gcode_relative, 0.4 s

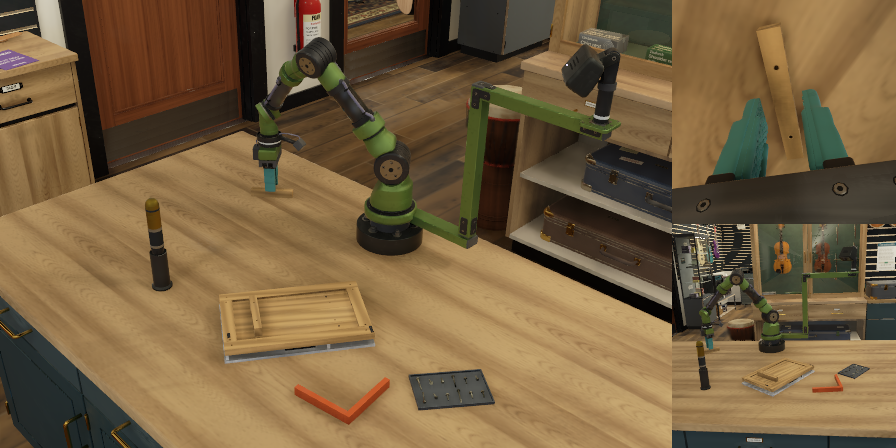R 63 -387 38, 0 0 -100, 77 64 0, 31. Camera 1329 1145 1051, -61 -61 -50, -71 70 0

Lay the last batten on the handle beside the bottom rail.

G91 G1 X0.5 Y0.8 Z-5.4
